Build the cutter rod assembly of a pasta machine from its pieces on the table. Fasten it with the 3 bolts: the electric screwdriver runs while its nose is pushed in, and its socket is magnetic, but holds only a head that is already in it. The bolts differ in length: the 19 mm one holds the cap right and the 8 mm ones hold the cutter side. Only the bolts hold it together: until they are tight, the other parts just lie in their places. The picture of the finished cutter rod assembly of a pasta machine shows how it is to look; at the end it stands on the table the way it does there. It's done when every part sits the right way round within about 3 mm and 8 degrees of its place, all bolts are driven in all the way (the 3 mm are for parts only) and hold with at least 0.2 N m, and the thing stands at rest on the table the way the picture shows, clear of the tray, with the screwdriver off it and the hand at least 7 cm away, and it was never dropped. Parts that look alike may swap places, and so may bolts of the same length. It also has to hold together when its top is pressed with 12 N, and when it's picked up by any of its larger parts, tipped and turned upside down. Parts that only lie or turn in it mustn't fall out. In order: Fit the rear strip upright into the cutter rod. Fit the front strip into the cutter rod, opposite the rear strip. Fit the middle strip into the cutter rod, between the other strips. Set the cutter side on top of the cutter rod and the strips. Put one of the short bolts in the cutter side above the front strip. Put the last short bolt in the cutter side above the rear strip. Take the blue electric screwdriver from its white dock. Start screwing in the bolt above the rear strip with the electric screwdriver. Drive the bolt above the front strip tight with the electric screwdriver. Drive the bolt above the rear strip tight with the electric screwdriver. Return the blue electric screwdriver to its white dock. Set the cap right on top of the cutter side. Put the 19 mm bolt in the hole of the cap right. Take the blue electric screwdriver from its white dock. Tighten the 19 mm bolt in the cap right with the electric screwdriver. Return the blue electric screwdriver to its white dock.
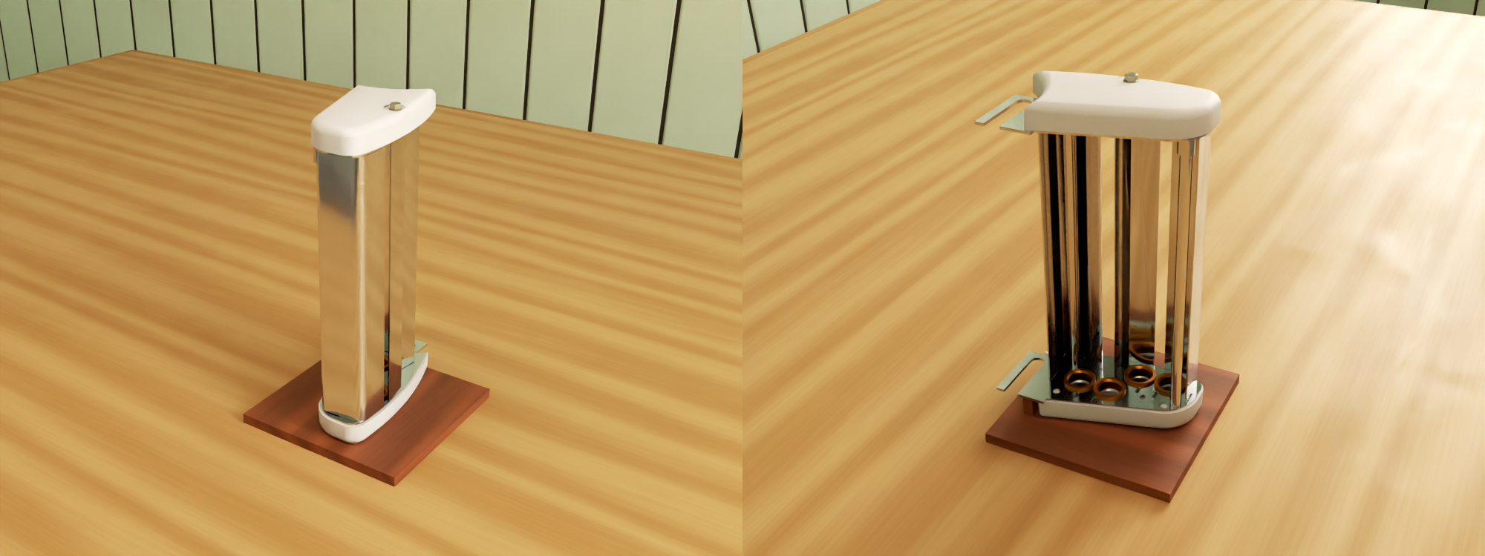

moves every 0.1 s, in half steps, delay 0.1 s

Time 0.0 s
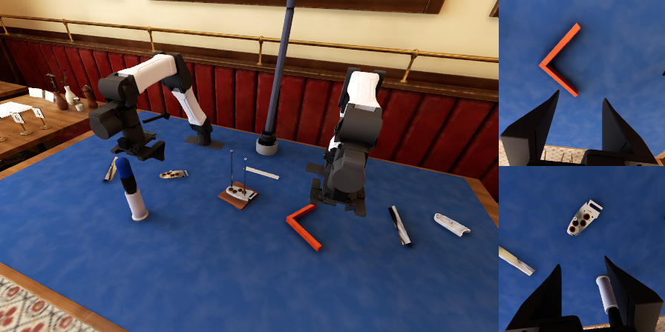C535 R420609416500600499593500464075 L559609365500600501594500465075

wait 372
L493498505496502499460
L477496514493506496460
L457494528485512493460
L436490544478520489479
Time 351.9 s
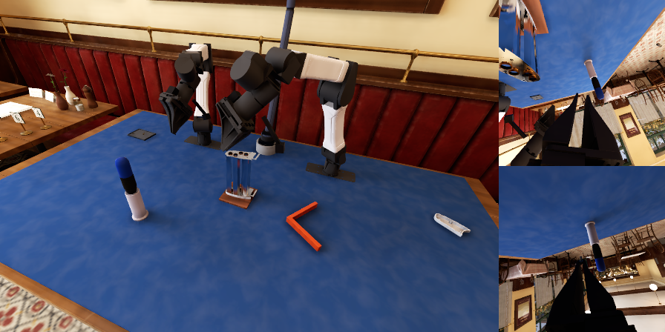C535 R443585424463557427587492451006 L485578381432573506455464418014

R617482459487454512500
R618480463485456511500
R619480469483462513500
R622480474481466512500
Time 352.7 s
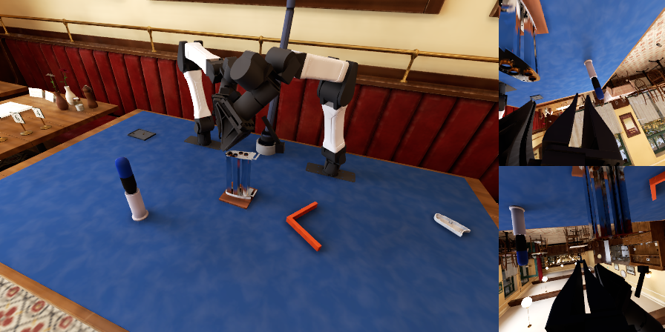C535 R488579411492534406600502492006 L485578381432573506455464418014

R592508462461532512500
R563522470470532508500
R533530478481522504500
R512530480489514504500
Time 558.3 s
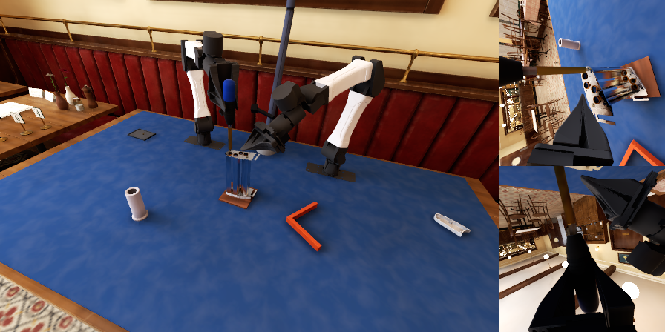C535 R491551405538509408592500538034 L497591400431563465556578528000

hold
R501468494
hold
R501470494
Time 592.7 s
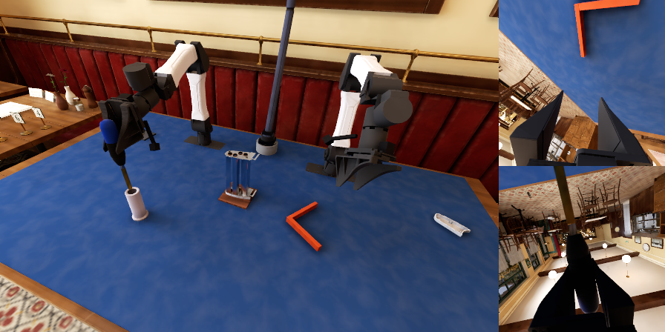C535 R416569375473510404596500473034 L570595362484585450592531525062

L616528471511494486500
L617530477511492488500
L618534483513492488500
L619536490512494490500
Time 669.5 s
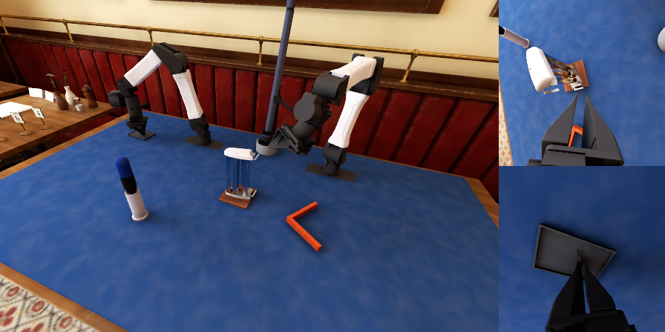C535 R369634512496600494598505517005 L520593413448585510571536560015

R517428448517484506500
R531422429525476509500
R541424421528472514500
R551430419527470520500
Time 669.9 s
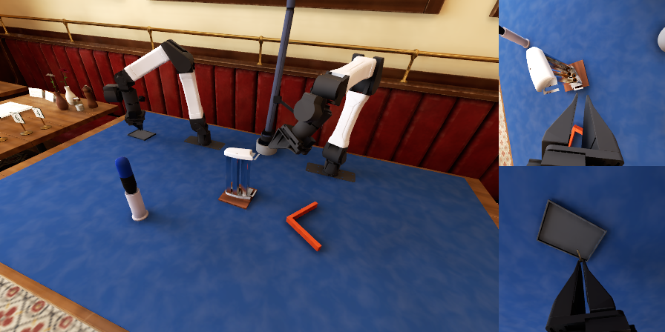C535 R372621502490599505595508529005 L520593413448585510571536560015

R559434420525468526500
R562438419518470532500
R559440412506474540500
R560448406487480542500
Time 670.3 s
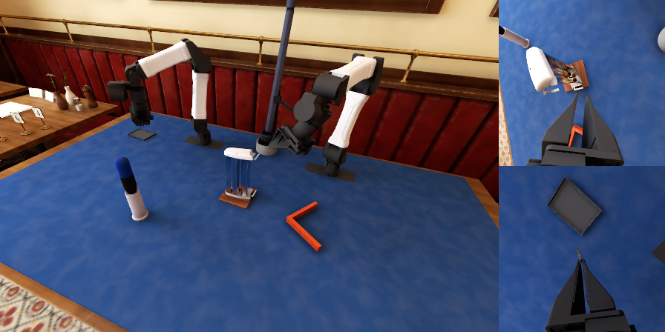C535 R382608486471595514585519549005 L520593413448585510571536560015

R561456400471484541500
R566462399456488534500
R568466400443490527500
R574468399434492515500
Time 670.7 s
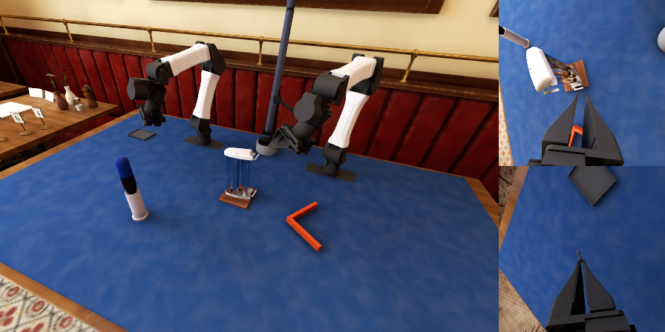C535 R394600467449585491572548550005 L520593413448585510571536560015

R580470400430492504500
R584470401428490493500
R589470406428488485500
R594468411431486478500
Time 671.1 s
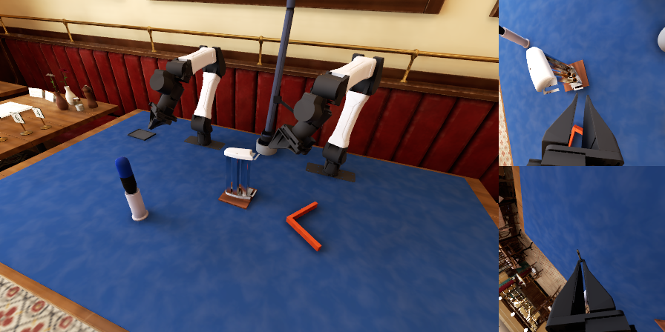C535 R409595449448572453569567527005 L520593413448585510571536560015

R599468416434484472500
R600466421439482467500
R603464425442482464500
R604462430448482463500
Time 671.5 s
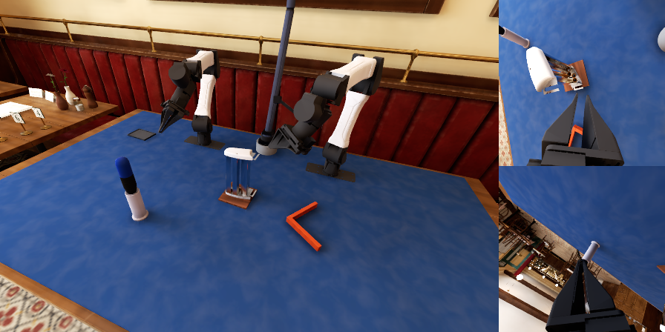C535 R427589434465553423579561507005 L520593413448585510571536560015

R607464434453482462500
R609462437457482462500
R611462439459482461500
R613462439463482460500
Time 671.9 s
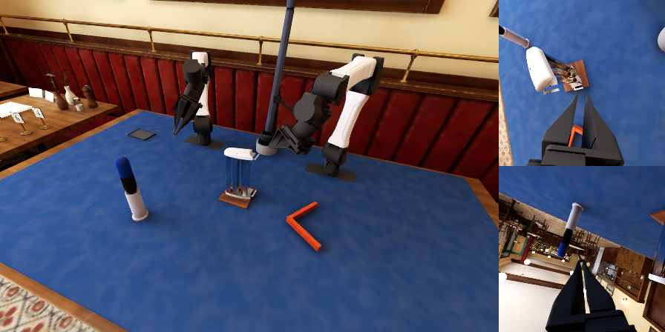C535 R446582422485534407590543501005 L520593413448585510571536560015

R612464441467484461500
R616470444469484461500
R618474451471486461500
R621482458474486460500
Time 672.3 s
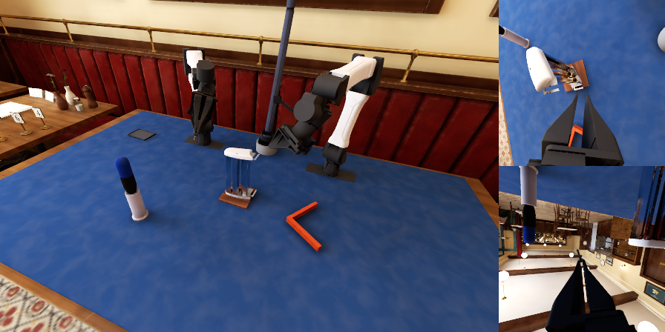C535 R467576411501515401598520504005 L520593413448585510571536560015

R622486464476486458500
R608498473479486461500
R590504480485488466500
R563512482490492478500
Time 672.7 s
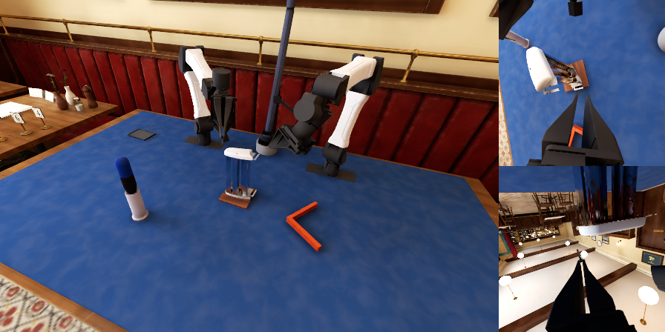C535 R488574405512498401599497512005 L520593413448585510571536560015

R541516482495494487500
R521514486497496493500
R509508494499498496500
hold
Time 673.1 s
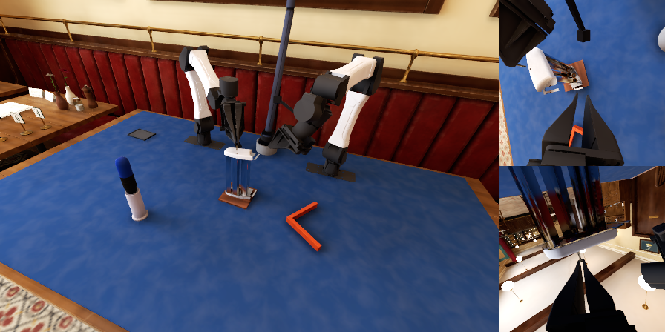C535 R495576402516494401598490516005 L520593413448585510571536560015

hold
hold
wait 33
R498504500498500498500
R498508500496500499500
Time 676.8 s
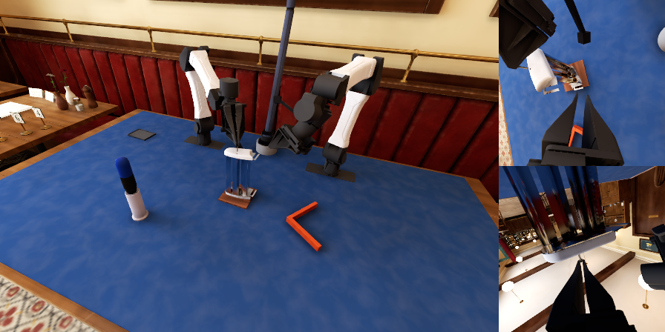C535 R495577402516494401598490516005 L520593413448585510571536560015

R498508500
R498502500496500499500
hold
hold
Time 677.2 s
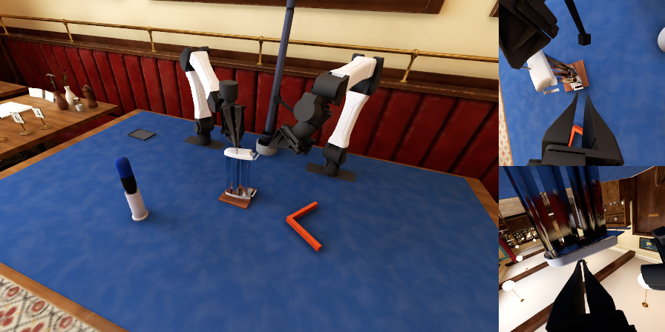C535 R495578402515492401598490516005 L520593413448585510571536560015

hold
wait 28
R502500498
R502502498
hold
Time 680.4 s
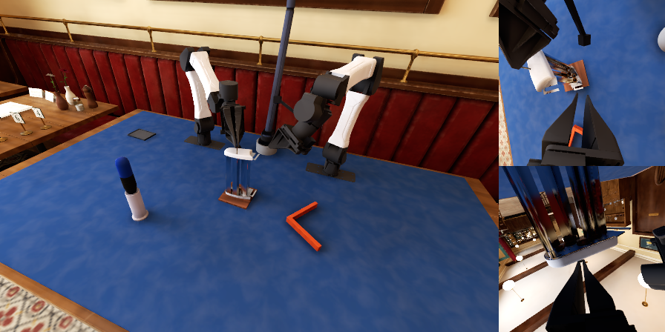C535 R495578402515492402598490516005 L520593413448585510571536560015

R500502500
R500502500
R502502498
R502502498
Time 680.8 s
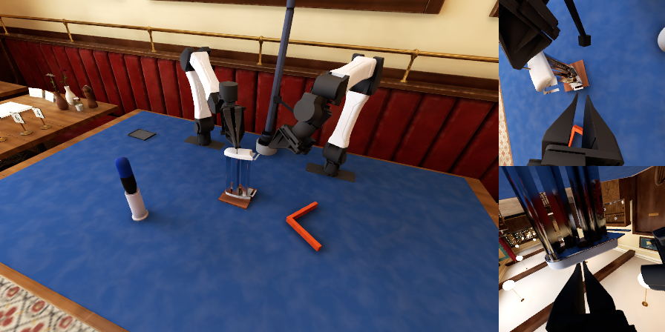C535 R495579402515491402598490516005 L520593413448585510571536560015

hold
hold
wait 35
R498498500
R498494498
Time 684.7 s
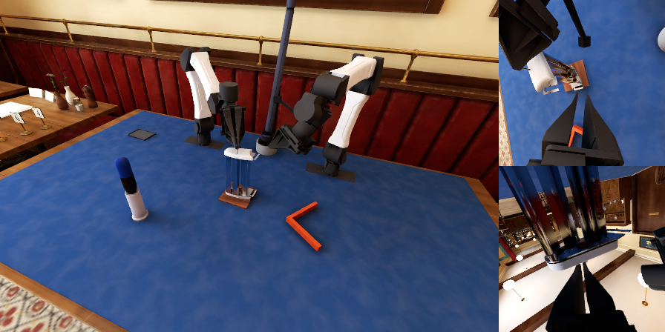C535 R495579402515491402598490516005 L520593413448585510571536560015

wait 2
R500500500
R500502500
R500504500
hold
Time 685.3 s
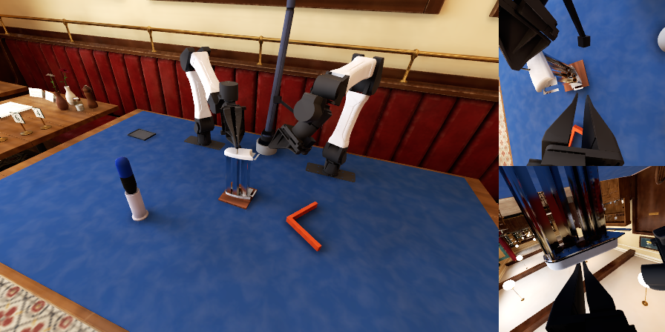C535 R495578401515491402598490516005 L520593413448585510571536560015

hold
hold
hold
hold
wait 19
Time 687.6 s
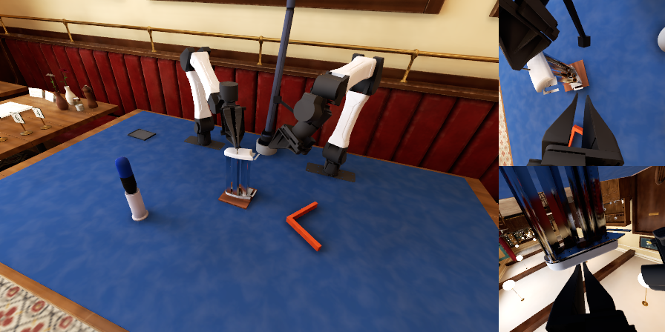C535 R495578401515491402598490516005 L520593413448585510571536560015

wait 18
R500500502
hold
hold
hold
hold
hold
hold
hold
hold
hold
hold
hold
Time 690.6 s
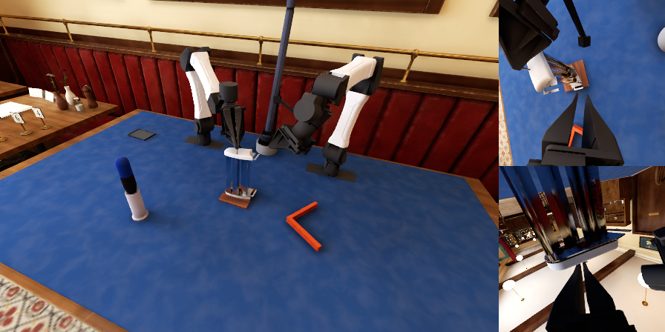C535 R495578402515491402598490516005 L520593413448585510571536560015

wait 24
R500498500
R500494500
R500492500
hold
hold
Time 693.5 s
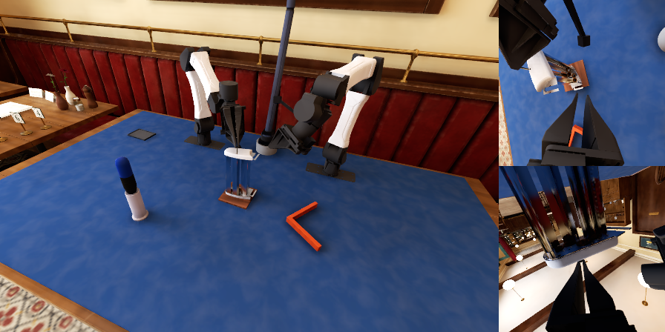C535 R495577402515491402598490516005 L520593413448585510571536560015

R500502500
R500506500
hold
R500506498
hold
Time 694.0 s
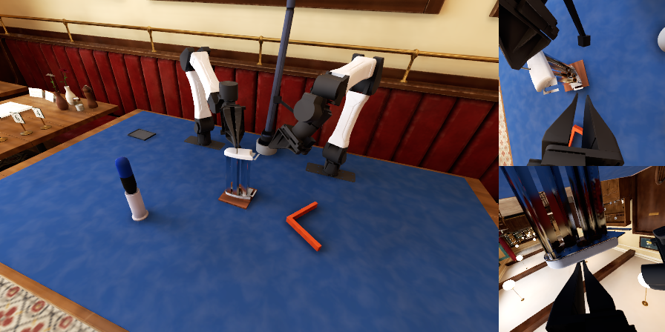C535 R495578402515491402598490516005 L520593413448585510571536560015

hold
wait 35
R500500502
R499500504
R499500504
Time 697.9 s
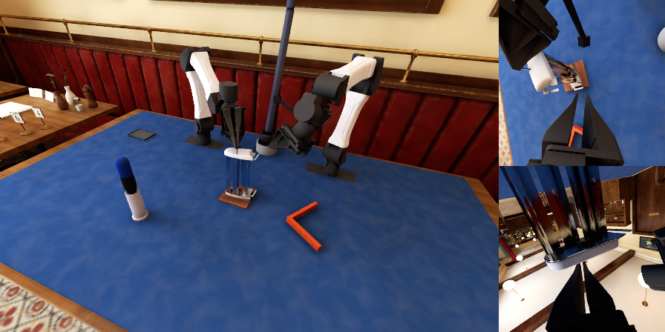C535 R495578402515491402598490516005 L520593413448585510571536560015

hold
hold
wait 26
R500496500
R500494500
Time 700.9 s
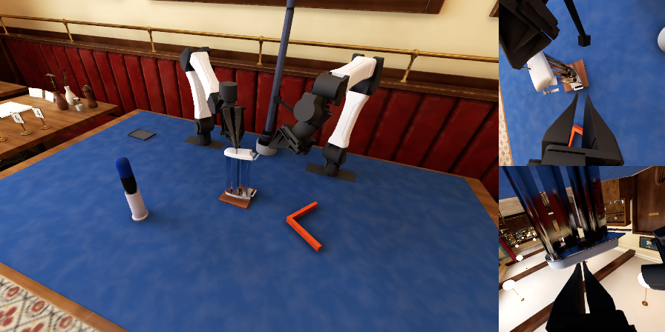C535 R495578402515491402598490516005 L520593413448585510571536560015

hold
R500500500
R500504500
R500506500
hold
